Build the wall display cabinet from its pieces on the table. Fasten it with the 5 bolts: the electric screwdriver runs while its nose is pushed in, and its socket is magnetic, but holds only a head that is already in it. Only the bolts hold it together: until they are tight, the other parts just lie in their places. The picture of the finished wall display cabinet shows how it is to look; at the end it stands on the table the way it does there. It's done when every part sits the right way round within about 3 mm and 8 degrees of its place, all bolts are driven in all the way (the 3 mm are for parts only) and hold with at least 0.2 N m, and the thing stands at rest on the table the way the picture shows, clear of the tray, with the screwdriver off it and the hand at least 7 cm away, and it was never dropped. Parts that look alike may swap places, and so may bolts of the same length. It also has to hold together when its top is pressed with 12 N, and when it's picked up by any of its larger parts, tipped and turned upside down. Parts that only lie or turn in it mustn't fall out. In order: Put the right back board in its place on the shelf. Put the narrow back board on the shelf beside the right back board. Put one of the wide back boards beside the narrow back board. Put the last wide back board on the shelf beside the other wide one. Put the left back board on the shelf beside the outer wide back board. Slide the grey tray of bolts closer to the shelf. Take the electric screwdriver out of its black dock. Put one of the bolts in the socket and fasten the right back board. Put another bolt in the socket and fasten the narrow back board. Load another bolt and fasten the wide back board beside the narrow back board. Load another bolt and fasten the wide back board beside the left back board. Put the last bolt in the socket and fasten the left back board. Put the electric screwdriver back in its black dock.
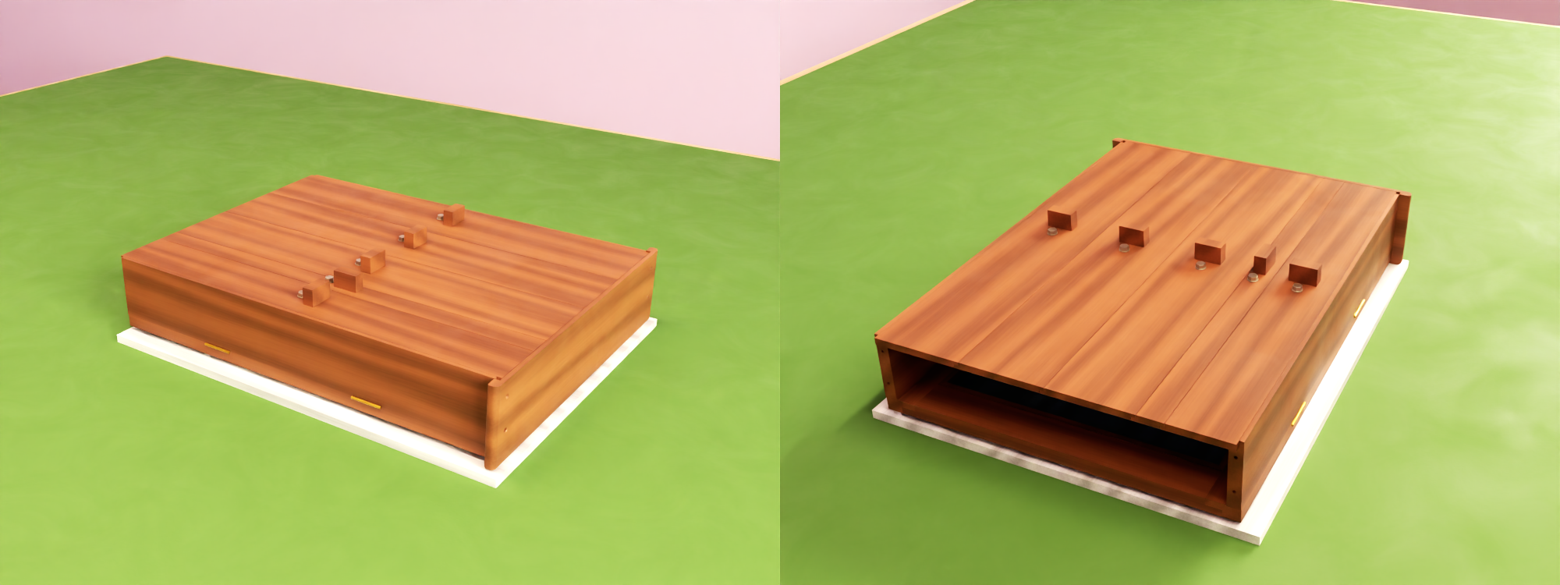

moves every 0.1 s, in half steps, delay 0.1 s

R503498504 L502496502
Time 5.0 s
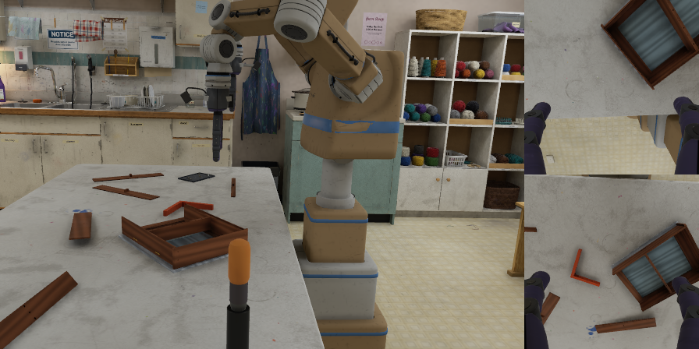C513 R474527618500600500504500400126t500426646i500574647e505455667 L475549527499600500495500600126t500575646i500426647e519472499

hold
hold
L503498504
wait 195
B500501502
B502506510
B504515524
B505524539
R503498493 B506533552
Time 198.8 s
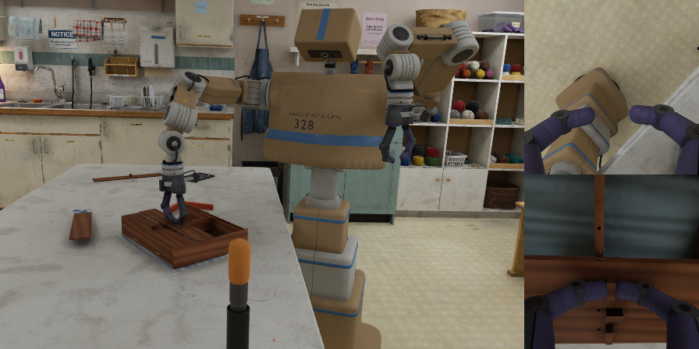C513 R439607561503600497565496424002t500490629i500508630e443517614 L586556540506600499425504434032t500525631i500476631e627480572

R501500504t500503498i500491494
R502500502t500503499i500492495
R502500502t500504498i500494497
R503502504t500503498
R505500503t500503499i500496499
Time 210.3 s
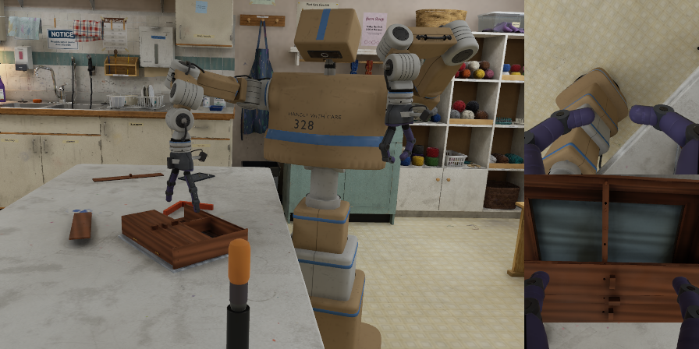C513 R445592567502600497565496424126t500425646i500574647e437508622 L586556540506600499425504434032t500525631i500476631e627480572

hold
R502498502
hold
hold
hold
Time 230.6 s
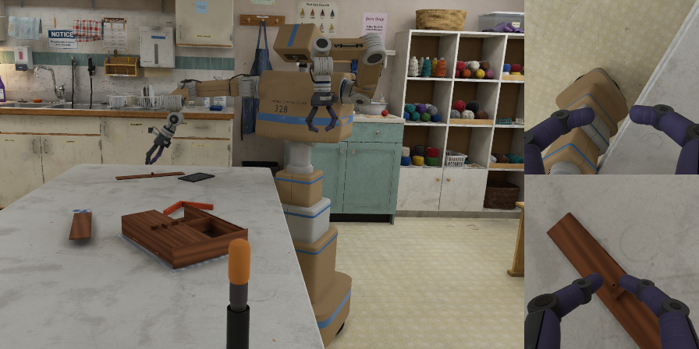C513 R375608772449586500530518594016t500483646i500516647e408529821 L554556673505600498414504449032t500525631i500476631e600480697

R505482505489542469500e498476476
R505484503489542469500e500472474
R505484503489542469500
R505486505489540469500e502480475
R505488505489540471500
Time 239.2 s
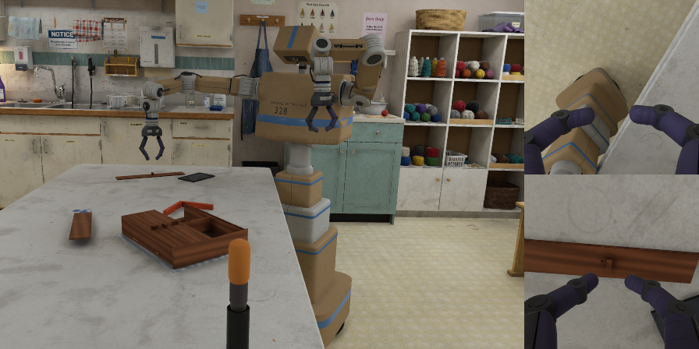C513 R376602772500600499588500548030t500476647i500523647e409520812 L554556674505600498414504449032t500525631i500476631e600481697

Rt500457500i500543500
Rt500465496i500537496
hold
Rt500492497
hold
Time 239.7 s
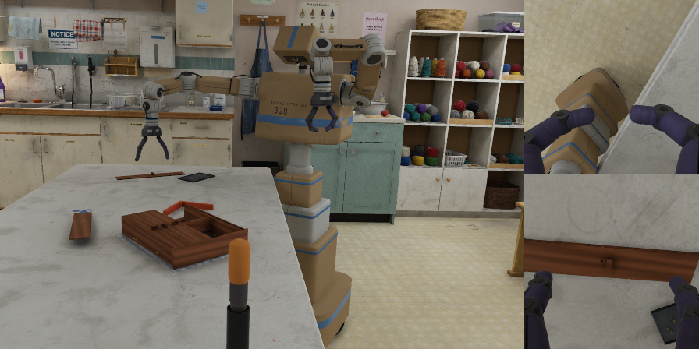C513 R376602772500600499588500548126t500427647i500572648e409520812 L554556674505600498414504449032t500525631i500476631e600481697

hold
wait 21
Rt500502500i500498499
R502498502t500506500i500495499
R502502500t500508500i500494500
R504508497t500512500i500488500
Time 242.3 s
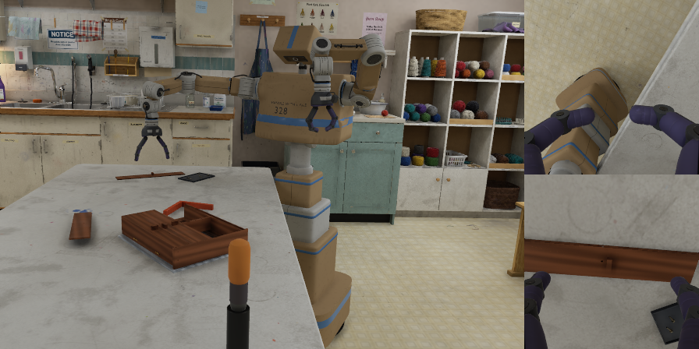C513 R376602772500600499588500548126t500428646i500571647e409520812 L554556674505600498414504449032t500525631i500476631e600481697

R504514497500502500500t500511500i500488500
R504516499t500508500i500489500
R504514499t500505500i500489500
R504516499500502500500t500504500i500488500
R504518497t500506500i500488499
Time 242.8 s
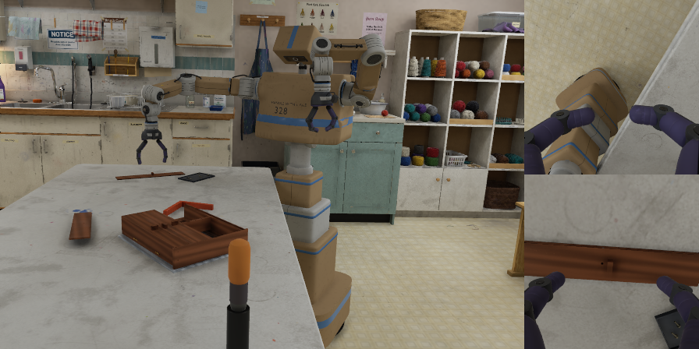C513 R376606771500600500588500547096t500443646i500555647e409522811 L554556674505600498414504449032t500525631i500476631e600481697

R504526497500502500500t500507500i500488494
R504536497500502500500t500508500i500488488
R503540495t500508499i500488486
R503540493498504502500t500508496i500490490
R503534495t500508492i500490494
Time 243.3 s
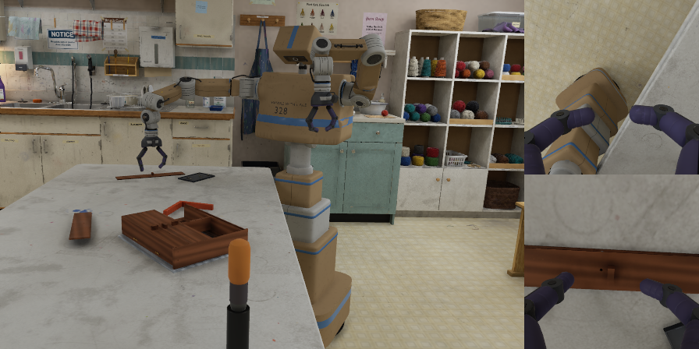C513 R376615770501600500589499545065t500453646i500534636e409526808 L554556674505600498414504449032t500525631i500476631e600481697

R502526500t500509489i500490498
R503518504500500500500t500512488i500494499
R505512503t500510492i500495500
Rt500508496
R502500502t500505499
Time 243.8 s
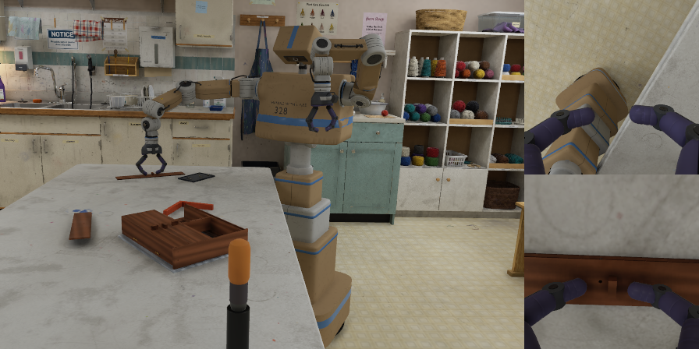C513 R376622770501600500590500544036t500470631i500523630e409530806 L554556674505600498414504449032t500525631i500476631e600481697

Rt500505500
R504496501t500506500
Rt500505499i500497499
Rt500506498i500493497
Rt500501500i500501500
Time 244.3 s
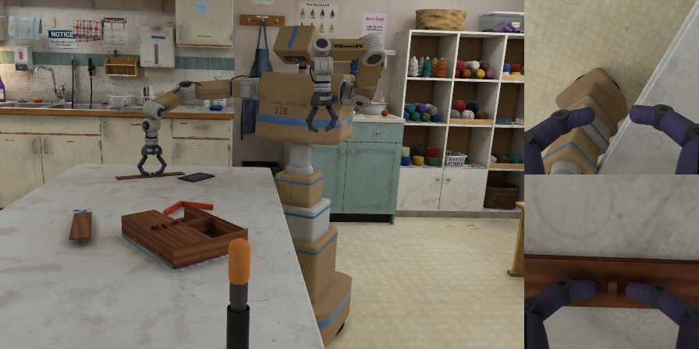C513 R376623770501600500590500544026t500478630i500520630e410530806 L554556674505600498414504449032t500525631i500476631e600481697

Rt500499501
Rt500498501
Rt500504500i500496501
Rt500506500
hold
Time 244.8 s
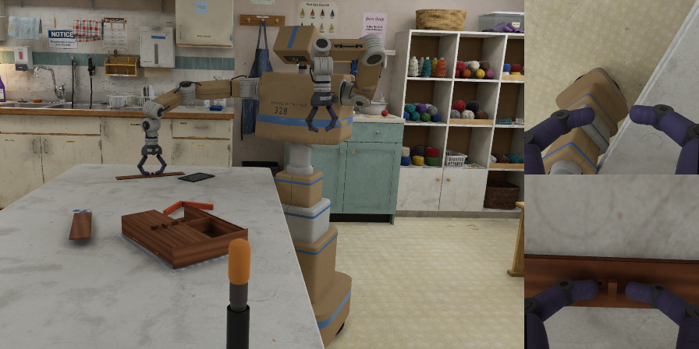C513 R376623770501600500590500544024t500480630i500520630e410530806 L554556674505600498414504449032t500525631i500476631e600481697

Rt500504500i500495500
Ri500495500
Rt500502500i500495500
Rt500503500i500495500
Rt500504500i500495500
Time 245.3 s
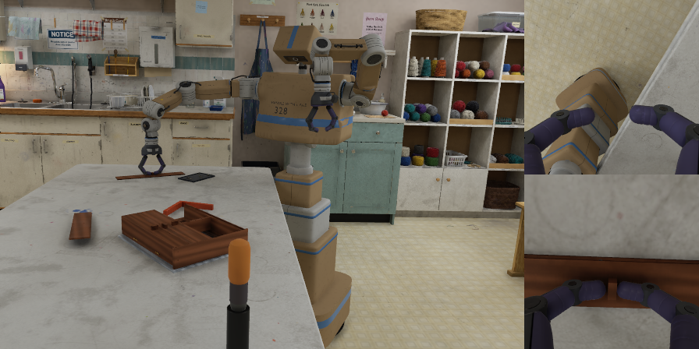C513 R376623770501600500590500544009t500486630i500512631e410530806 L554556674505600498414504449032t500525631i500476631e600481697

Rt500504500i500500499
Rt500502498i500495497
Rt500508494i500485490
Rt500513490i500476483
Rt500515489i500475481
Rt500516489i500475481
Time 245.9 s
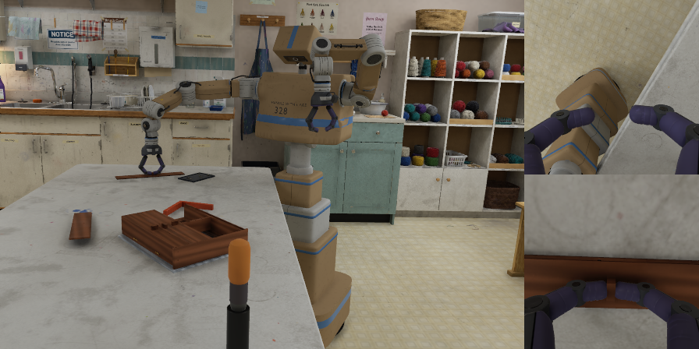C513 R376623770501600500590499544002t500490630i500509630e410530806 L554556674505600498414504449032t500525631i500476631e600481697

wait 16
R502488502
R502478502
R504462501
R506448499
R508436499500504500500
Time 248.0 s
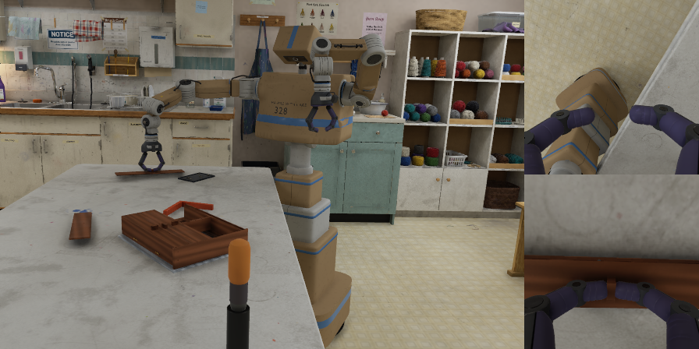C513 R375619770501600500590500544002t500490630i500509630e409528807 L554556674506600498414504449032t500525631i500476631e600481697

R512430496500510500500
R521424495502518500500e501458506
R531418493502526500500e501450508 Le494500501
R545422489502536500500e504452510
R558436481500542498500e505456503
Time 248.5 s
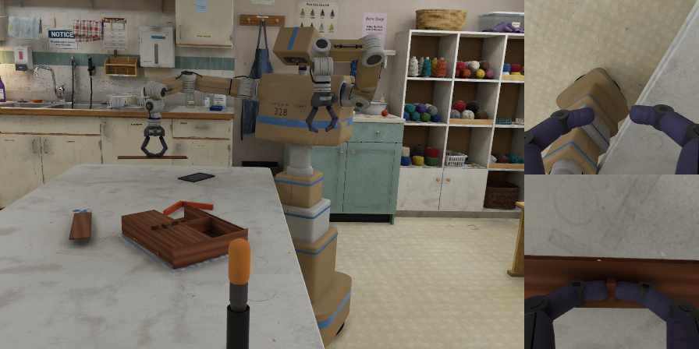C513 R380598768500600499596500529002t500490630i500509630e409518812 L554555673505600498414504448032t500525631i500476631e600481698

R571454477502544498500e506466499
R585460473500544498500e508464497
R597470473500546500500
R603478472502546500500e505476483
R605482470502544498500e510472470
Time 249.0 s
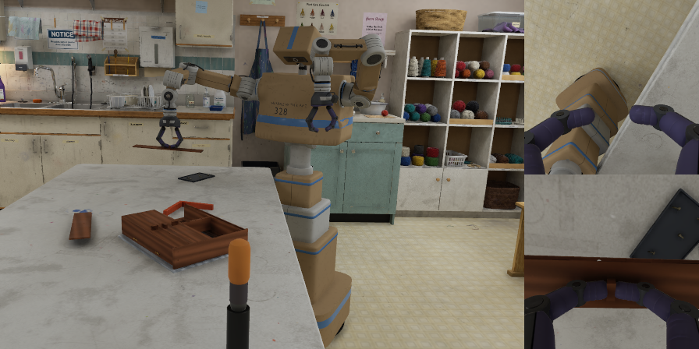C513 R400589761499600499599501489002t500490630i500509630e410509814 L554556674506600498414504448032t500525631i500476631e600481698

R608482467499544496500
R608484467500546498500e515472455
R605484470500546498500e518464449
R601486470500544498500
R602488466499544496500
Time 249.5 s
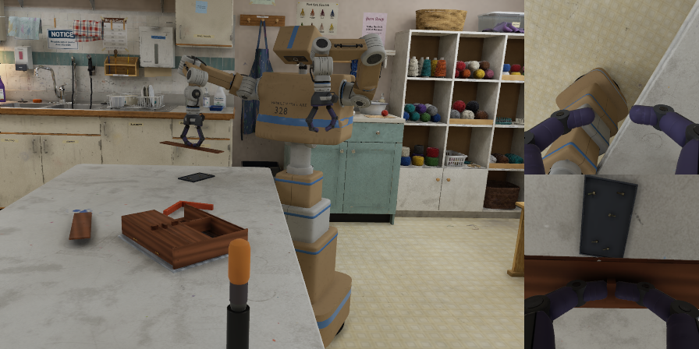C513 R425585753498600500586501450002t500490630i500509630e413501804 L554556674506600498414504449032t500525631i500476631e600481698

R587490470499538496500
R558492481500526498500
R535494491500516498500
R524494496500510498500
R516496498
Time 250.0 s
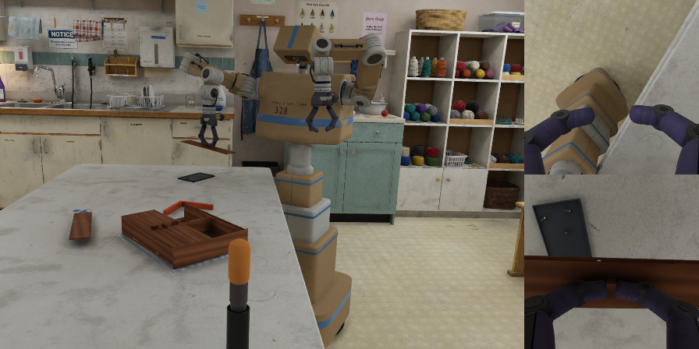C513 R441583747499600500570500429002t500490630i500509630e418498793 L554556673505600498414504449032t500525631i500476631e600480698

R512496498500502498500
hold
hold
R502498502
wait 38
B502501500
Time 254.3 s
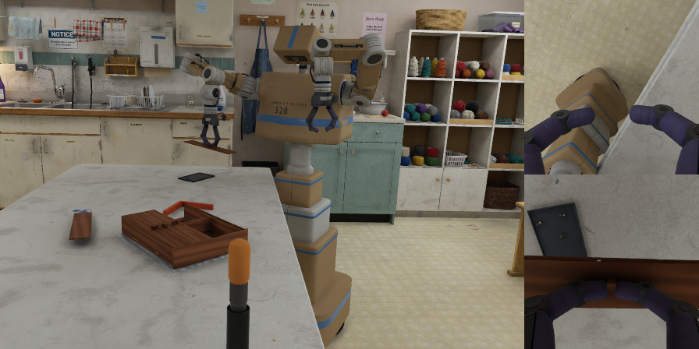C513 R443583747500600500569500428002t500490630i500509630e418498792 L554556673505600498414504449032t500525631i500476631e600480697

B505503500
R502498500500502502500 B508505500
B511507500
B514509499
B518512499
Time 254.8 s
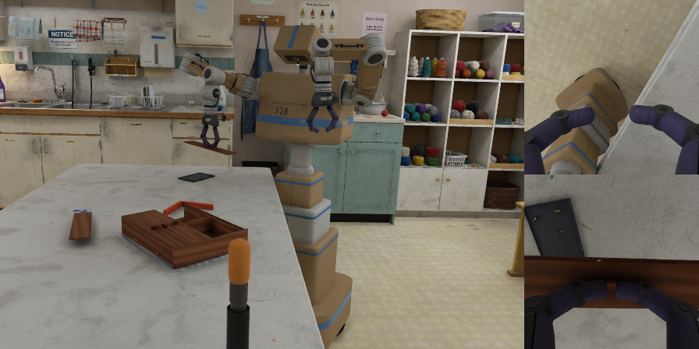C513 R443583743500600500569500427002t500490630i500509630e419498787 L554556670506600498414504449032t500525631i500476631e600481694

B521514500
B523515500
B526517499
R502496502 B529519499
B532521499
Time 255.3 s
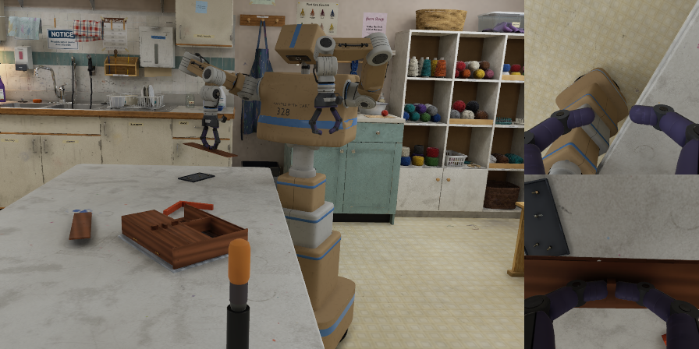C513 R445583730500600500569500427002t500490630i500509630e421498774 L555556656505600498414504449032t500525631i500476631e601481680

B534522499
B537523499
B540525499
B540526499
B543528499
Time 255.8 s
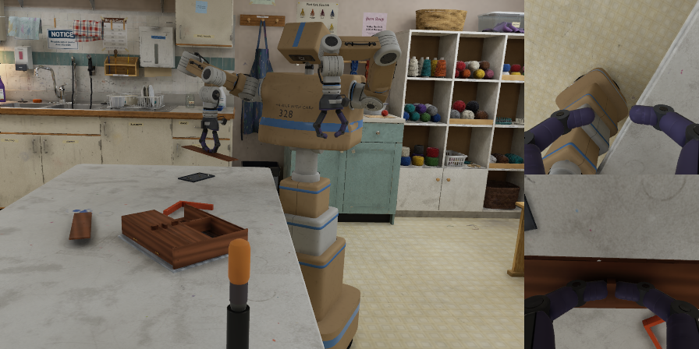C513 R446583708499600500568500427002t500490630i500509630e423498753 L557556634505600498414504449032t500525631i500476631e603481658

B544529499
B545529499
B546530499
B548531499
B548531499
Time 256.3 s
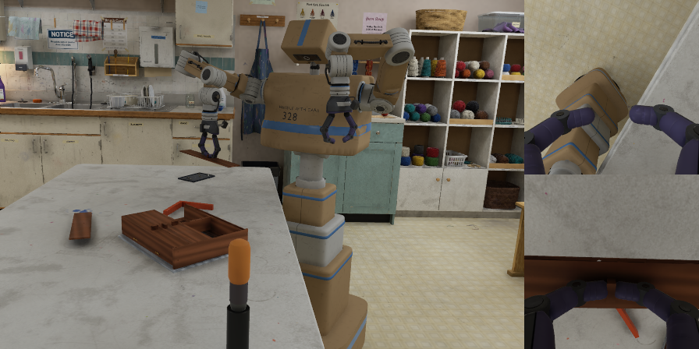C513 R449583681499600500568500427002t500490630i500509630e426498726 L559556607505600498414504449032t500525631i500476631e606480630

B548531499
B548531499
B549532499
B549532498
B549531498
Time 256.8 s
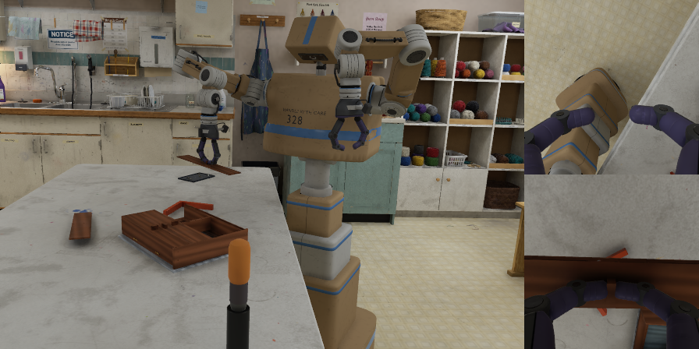C513 R452583651499600500568500426002t500490630i500509630e429498696 L562556576505600498414504450032t500525631i500476631e609480599

B547530499
B546530499
B546529499
B544528499
B542527499
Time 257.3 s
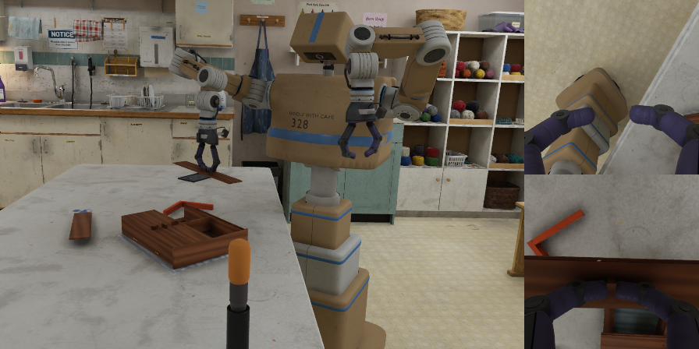C513 R455583622499600500567500426002t500490630i500509630e431498667 L564556546505600498413504450032t500525631i500476631e611480569

B541527499
B539525499
B537524499
B535522499
B532521499
